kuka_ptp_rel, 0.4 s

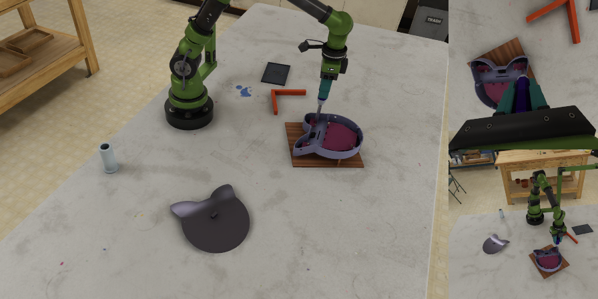R joints -17 23 1 94 -21 74 -16, 417 132 156, 0 1 -100, -21 98 1, 28. Camera 542 -841 811, -31 64 -70, 90 44 1

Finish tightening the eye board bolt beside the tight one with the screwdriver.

GRIP(0.0)
